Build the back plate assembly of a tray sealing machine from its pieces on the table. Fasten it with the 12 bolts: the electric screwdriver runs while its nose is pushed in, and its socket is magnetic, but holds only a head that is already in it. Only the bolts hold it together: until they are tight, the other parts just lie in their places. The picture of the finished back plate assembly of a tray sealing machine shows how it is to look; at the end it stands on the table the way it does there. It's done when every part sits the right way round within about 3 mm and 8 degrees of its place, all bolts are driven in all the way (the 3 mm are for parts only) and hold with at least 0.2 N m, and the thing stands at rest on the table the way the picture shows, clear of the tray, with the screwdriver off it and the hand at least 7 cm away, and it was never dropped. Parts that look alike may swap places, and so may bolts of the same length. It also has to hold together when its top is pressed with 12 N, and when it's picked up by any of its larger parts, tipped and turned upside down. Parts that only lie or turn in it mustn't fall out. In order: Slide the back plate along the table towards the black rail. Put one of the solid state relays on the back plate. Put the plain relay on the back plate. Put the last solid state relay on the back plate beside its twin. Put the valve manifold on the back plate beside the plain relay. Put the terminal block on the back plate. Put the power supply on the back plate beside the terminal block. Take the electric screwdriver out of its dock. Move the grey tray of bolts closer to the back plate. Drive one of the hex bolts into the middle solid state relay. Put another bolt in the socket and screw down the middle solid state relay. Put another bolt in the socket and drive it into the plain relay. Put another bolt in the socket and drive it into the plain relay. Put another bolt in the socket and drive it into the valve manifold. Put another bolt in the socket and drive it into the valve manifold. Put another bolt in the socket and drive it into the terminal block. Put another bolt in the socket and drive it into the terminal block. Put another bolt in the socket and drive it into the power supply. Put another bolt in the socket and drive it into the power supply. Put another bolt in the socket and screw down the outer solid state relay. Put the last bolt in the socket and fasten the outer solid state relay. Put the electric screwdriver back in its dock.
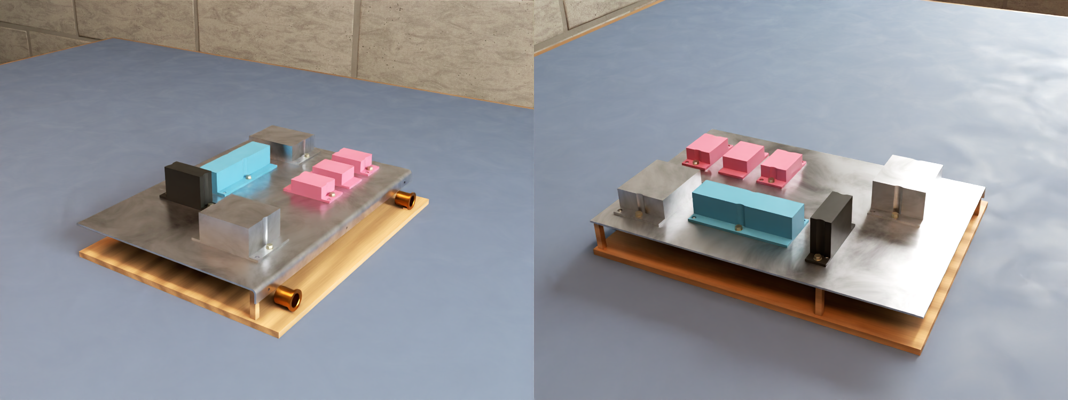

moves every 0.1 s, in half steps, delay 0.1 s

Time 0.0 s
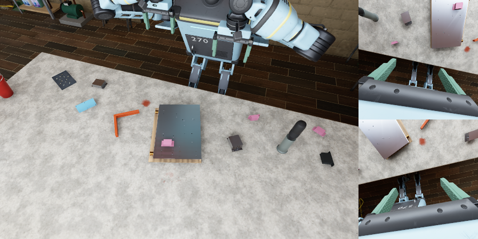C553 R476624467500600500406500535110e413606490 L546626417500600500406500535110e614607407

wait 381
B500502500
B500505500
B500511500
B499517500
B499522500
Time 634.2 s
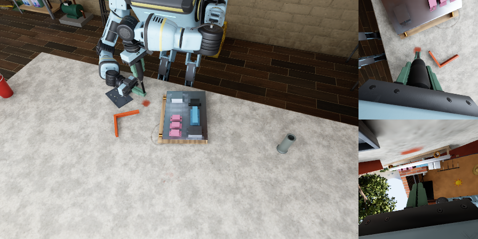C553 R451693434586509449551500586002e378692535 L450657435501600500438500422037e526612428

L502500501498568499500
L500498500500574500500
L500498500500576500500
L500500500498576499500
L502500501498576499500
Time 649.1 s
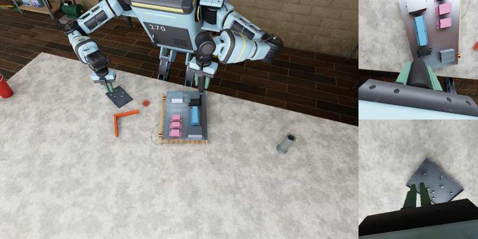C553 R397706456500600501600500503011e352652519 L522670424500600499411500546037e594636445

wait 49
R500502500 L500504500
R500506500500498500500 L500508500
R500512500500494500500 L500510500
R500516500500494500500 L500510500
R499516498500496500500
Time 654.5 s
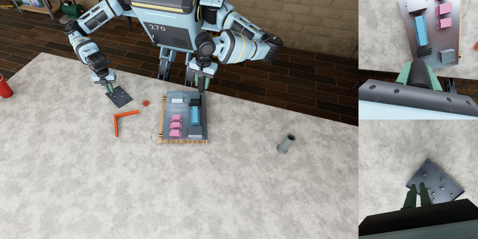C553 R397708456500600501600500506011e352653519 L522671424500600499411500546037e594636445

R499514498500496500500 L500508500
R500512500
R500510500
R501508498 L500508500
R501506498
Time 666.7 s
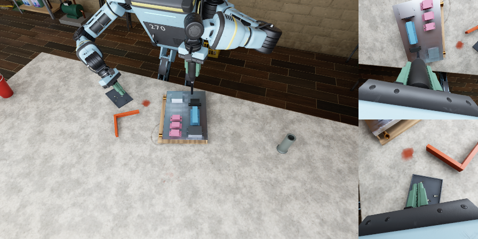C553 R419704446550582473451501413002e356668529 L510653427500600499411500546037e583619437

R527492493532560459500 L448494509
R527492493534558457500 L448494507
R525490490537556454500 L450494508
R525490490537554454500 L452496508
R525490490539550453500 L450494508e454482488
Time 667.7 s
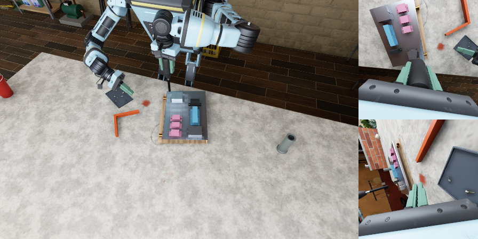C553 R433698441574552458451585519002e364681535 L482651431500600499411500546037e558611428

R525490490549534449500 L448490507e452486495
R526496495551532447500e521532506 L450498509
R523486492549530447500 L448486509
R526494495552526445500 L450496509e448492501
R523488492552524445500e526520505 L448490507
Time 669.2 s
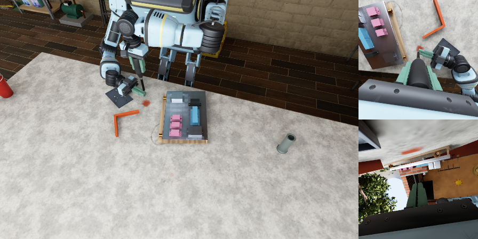C553 R451693434586509449551500586002e382695536 L451653435500600499411500546037e527610428

hold
hold
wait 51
L500498500
L501506498
L501516498
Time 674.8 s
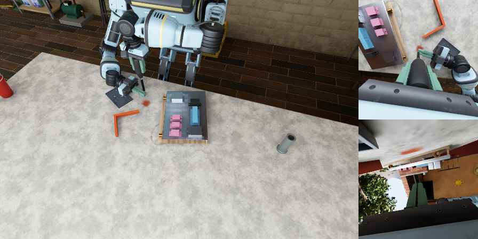C553 R451693434586509449551500586002e382695536 L451654435500600499411500546037e527610428

L501516498
L500510500
L498506501
L498504501
L499502502
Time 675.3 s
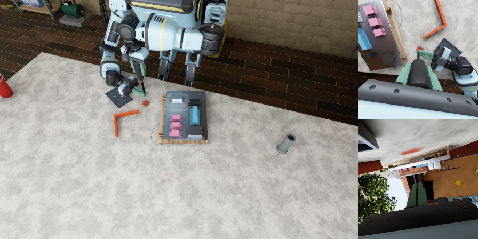C553 R451693434586509449551500586002e382695536 L450657435500600499411500546037e527612427

L503500503
L504500501
L504500499
L501500496
L499500496
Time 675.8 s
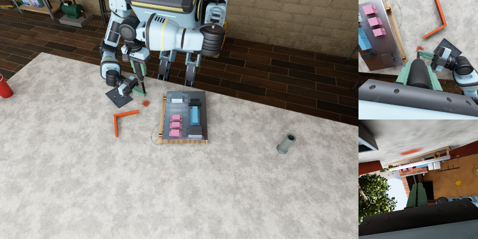C553 R451693434586509449551500586002e382695536 L451658435499600499411500546037e527613427

L497500497
L496500501
L497500503
L498500506
L503500503
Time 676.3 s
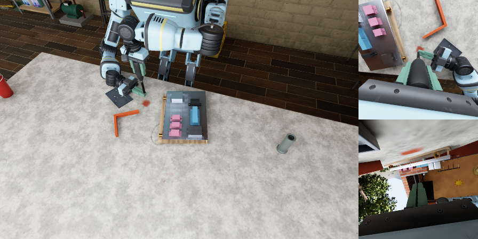C553 R451693434586509449551500586002e382695536 L450657435500600499411501546037e526612428

L504500501
L502500499
L501498498
L499500498501490498500
L498500499500476500500
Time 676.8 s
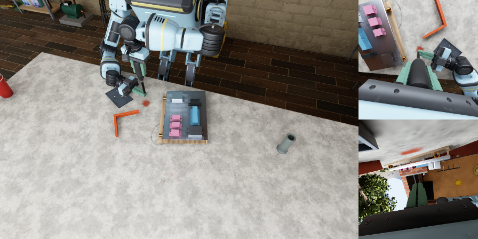C553 R451693434586509449551500586002e382695536 L451657435500600499411500545037e527613427

L500500500500456500500
R500498500 L500500500500438500500
L499500502500428500500
L499498502500424500500
L500498500500424500500
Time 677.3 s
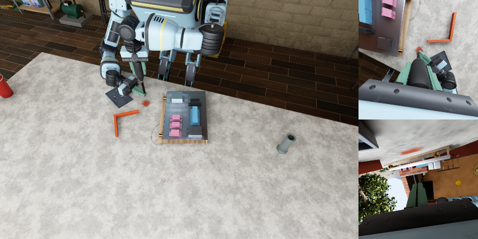C553 R451693434586509449551500586002e382695536 L450658435500600499400500494037e527612428

L498498499500424500500
L498498499501424498500
L500498500500426500500
L500500500500434500500
L500500500500446500500
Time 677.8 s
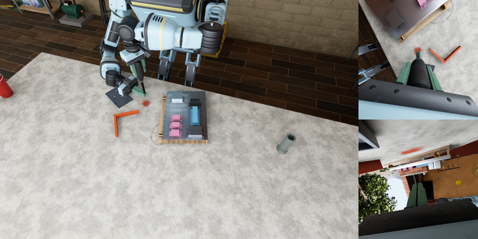C553 R451693434586509449551500586001e382695536 L450658435500600499428500430037e526611428

L499498502500464500500
L499498502
hold
hold
Le487574493
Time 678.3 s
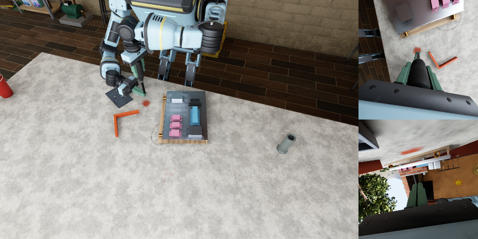C553 R451693434586509449551500586001e382695536 L450658435501600499445500417037e526610428

hold
hold
hold
hold
hold
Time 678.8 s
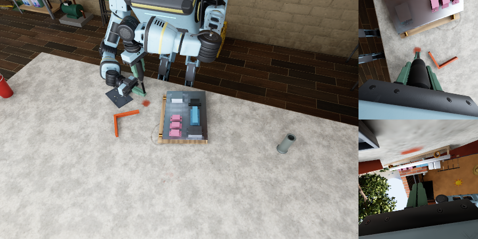C553 R451693434586509449551500586001e381696535 L450658435501600499445500417037e525619427

L500498500502500501500
hold
hold
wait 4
R500500500500500500514
R500500500500500500509 Le502490501
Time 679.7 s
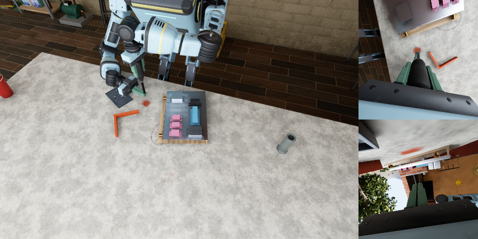C553 R451693434586509449551500586001e381696536 L450658435500600500445500417037e525619427

hold
hold
Le502492501
hold
Le501486502
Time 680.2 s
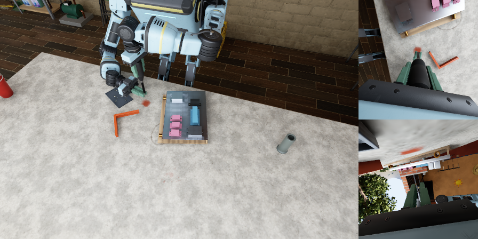C553 R451693434586509449551500586010e381696536 L450658435500600500445500417037e525618427

R499500502e499498502
R497500503 L498494499e500492500
R492504506 L500494500
R483492508499500502500 L502478501
R476498514503500505500 L516482502
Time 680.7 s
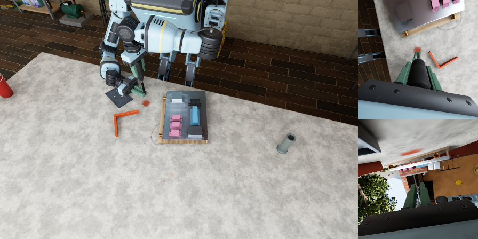C553 R450693435586509449551500586010e381696536 L450657435500600500445500417037e526616427

R468506518507500512500 L531482502
R464510519510498523500 L548484500e547482496
R460512518514498535500 L564490500e565472498
R460518516519498544500e440440484 L579498500
R459524514522496549500 L582508501e581502499
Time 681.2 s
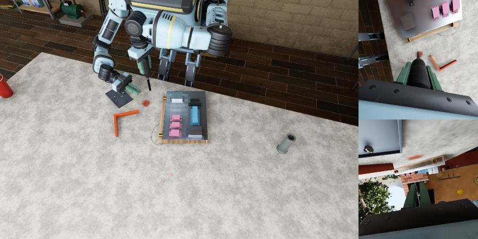C553 R441694439583527451550502586010e370687539 L460653435500600500445500417037e536612427

R458528518525496552500 L579518500
R452514516523496554500 L565512498
R451522520525496552500 L551530501
R450518518525496552500 L535534501
R452518518525494552500 L518538501
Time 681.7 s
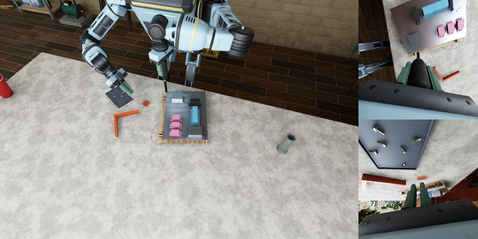C553 R429701444559573465545506589010e359673530 L479659435500600500445500417037e555615427

R451516520526492550500 L508534500
R451514520528492551500 L504524499
R454512519526494548500 L504514501
R458510518524494544500
R467508516520494534500
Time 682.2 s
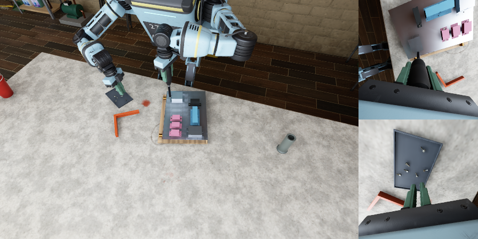C553 R415705449518598489537504593010e360665517 L483667435500600500445500417037e559620427

R478504511514496524500
R486502507509498515500
hold
hold
hold
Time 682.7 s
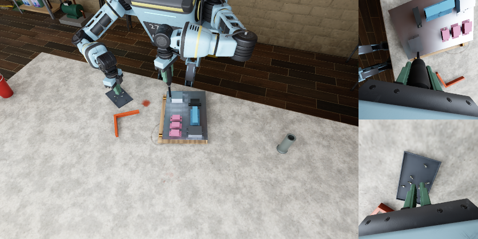C553 R409706452498600500534500594010e362662511 L483667435500600500445500417037e559620427

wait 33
L502502501
L506506500498500499500
L506508500
L504506501
hold
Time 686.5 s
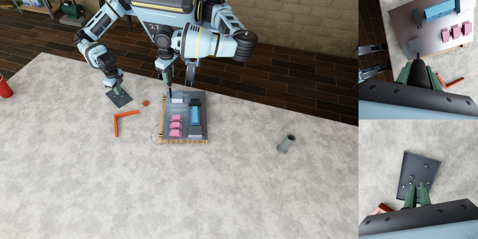C553 R410706452499600500534500594010e362662511 L483668435501600499445500417037e560620427

L499502502
hold
L498500501
L496498499
L499500498
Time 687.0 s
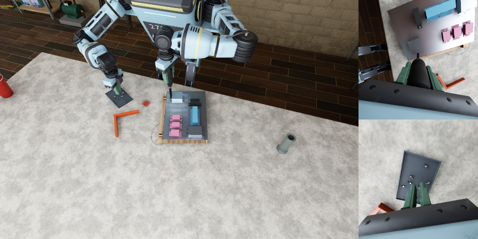C553 R410706452499600500534500594010e362662511 L483669435501600499445500417037e560621427

L501500496
L505500497
L504500501
L503500505
L500500506
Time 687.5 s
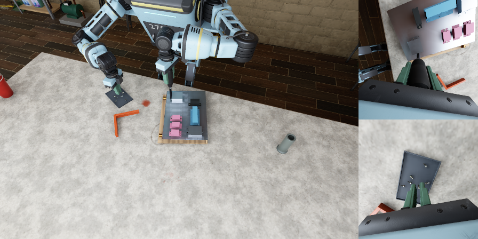C553 R410706452499600500534500594010e362662511 L484670435500600500445500417037e560621428

L497500505
L494500500
L495500497
L497500495
L503500495
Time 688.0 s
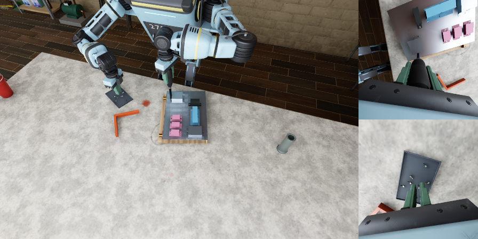C553 R410706452499600500534500594010e362662511 L483670435502600499445500417037e559621427

L505500497
L504500501
L501500502
L499500502
hold
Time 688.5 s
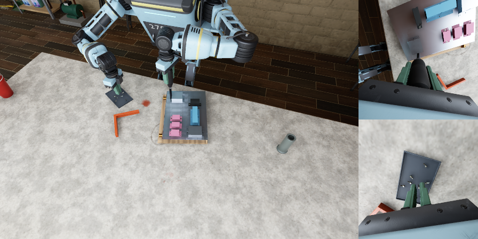C553 R410706452499600500534500594010e362662511 L484670435500600499445500417037e560622428

hold
L500500500
hold
Le484590498
Re495494495
hold
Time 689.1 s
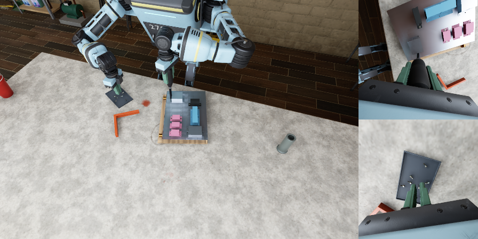C553 R410706452499600500534500594010e362663511 L484670435501600499444500417037e559628427

hold
hold
R500500500
hold
hold
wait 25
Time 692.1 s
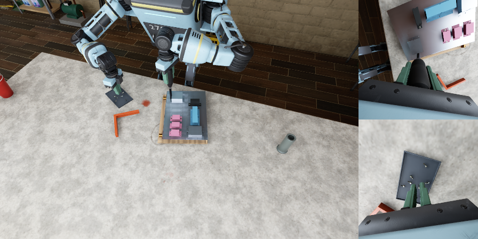C553 R410706452499600500534500594010e361661510 L484670435501600499445500417037e558633427

hold
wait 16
R500502500500502500500 L500504500
R502506501500504500500 L500510500e502492501
R502514499500508500500 L498512499
R501518498500510500500 L498510499e504488501
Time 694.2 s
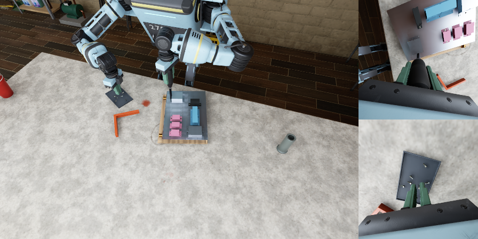C553 R410707452499600500535500594010e361662510 L484671435501600499445500417037e558632427

R500518500500508500500
R500516500500506500500
R500516500
R501510498 L500508500
R501508498
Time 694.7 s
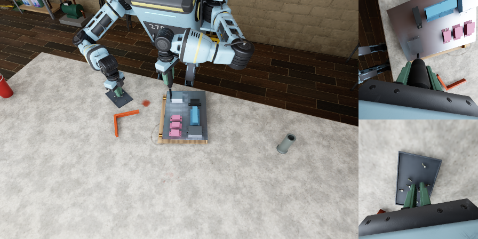C553 R410711452499600500541500591010e362663511 L483671435501600499445500417037e558630427

R500506500
R500504500 L500508500
R500504500
R500502500500500500497
L500508500
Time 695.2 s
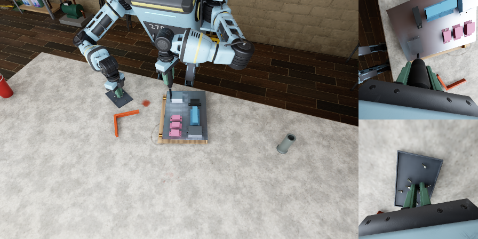C553 R410712452499600500541500591010e362664511 L484671435501600499445500417037e559630427

hold
L500508500
hold
L500508500
hold
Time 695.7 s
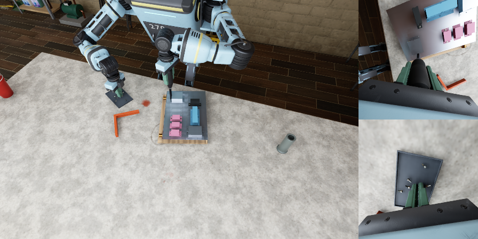C553 R410712452499600500541500591004e362664512 L484671435501600499445500417037e559630427

R501502498 L500508500
R502502499
R505502497
R505502495 L500510500
R507502496
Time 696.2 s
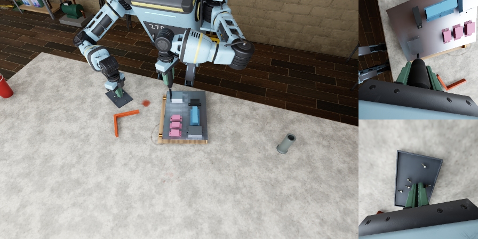C553 R410712452499600500541500591004e363664511 L484672435501600499445500417037e559630427

R507502496
hold
hold
R502502499500500500495
hold
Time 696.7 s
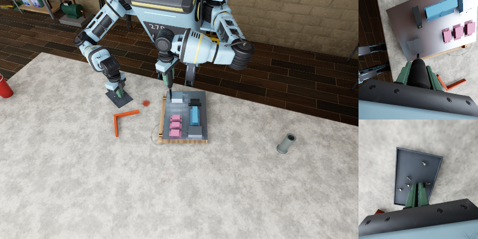C553 R411712451499600500541500591004e363664510 L484672435501600499445500417037e559630427

R501502498
hold
L500508500
hold
hold
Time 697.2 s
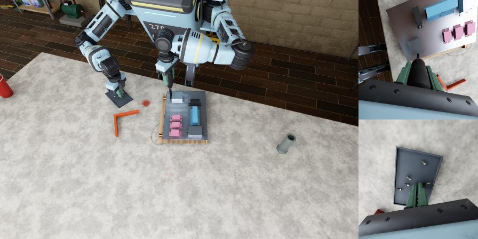C553 R412712451499600500541500591002e364664510 L484672435501600499445500417037e559630427

hold
hold
hold
hold
hold
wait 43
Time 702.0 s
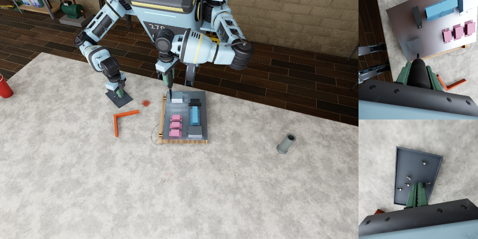C553 R412712451499600500541500591002e364664510 L484672435501600499445500417037e559630427

hold
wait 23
R500498500
R500494500 L500504500
R505488495497502495500 L500498500
R512484493493502488500 L498494499
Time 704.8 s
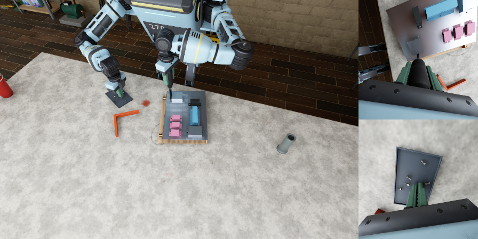C553 R412712451499600500542500591002e364664510 L484671435501600499445500417037e559630427

R523482490488502476500 L498484499
R537482485480502466500 L496470501e495474497
R544480481476502458500 L491454502e495452497
R548480482474504452500 L491448502
R549478478472504449500 L485448500
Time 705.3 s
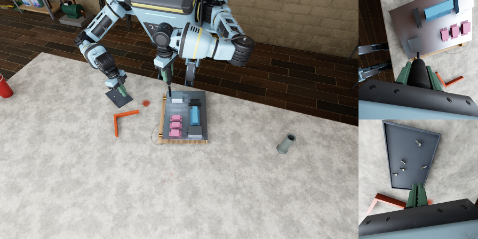C553 R421706447528595484544503590002e361668516 L482664435501600499445500417037e558625427

R551482480472504449500 L475454502e472460497
R551478480472504449500e501532550 L457460499e461448498
R550476484473502447500 L443468497
R546472481471502447500 L435472497
R550482484473502447500 L432486499e432484500
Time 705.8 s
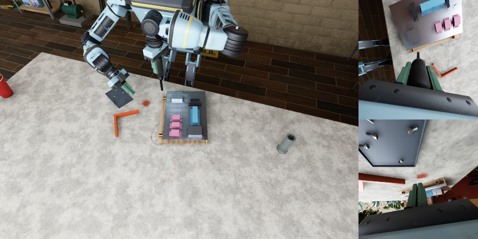C553 R435700442567564461548503588002e361676529 L472653435501600499445500417037e548614426

R547474479474502450500e538550529 L430478498
R544472481476502450500 L430478500
R540474482476502456500 L438484500
R539490487483502464500 L452506500
R530490487488502476500 L469508500
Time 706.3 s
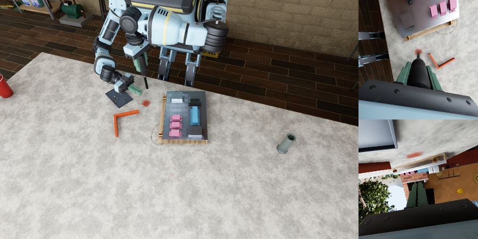C553 R446693437585519450550501586002e373690536 L453650435501600499445500417037e530609428

R523496490495500488500 L483514502
R514500493497500495500 L492514500
R509502496 L498512499
R505502497 L499506502
hold
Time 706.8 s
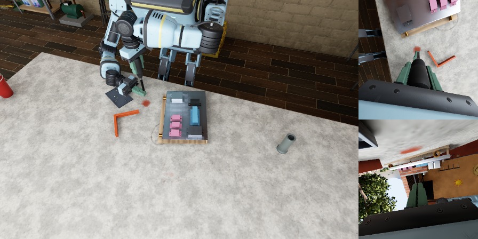C553 R451693434586509449551500586002e381695536 L450653435501600499445500417037e526611428

hold
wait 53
L502504501
L502512499
L502516499
L500512500
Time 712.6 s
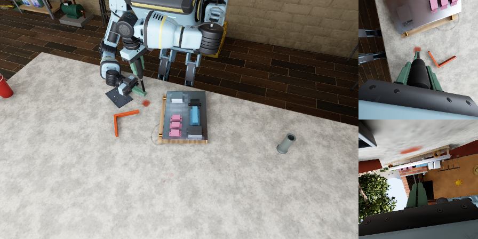C553 R451693434586509449551500586002e381695536 L450655435501600499445500417037e526612428

L498506501
L496502501
L498502501
L501500504
L505500503
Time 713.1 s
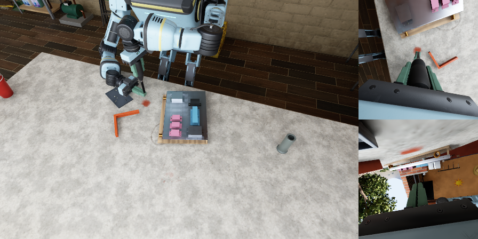C553 R451693434586509449551500586002e381695536 L450657435501600499445500417037e525613428

L506500500
L503500495
L500500494
L497500495
L494500498
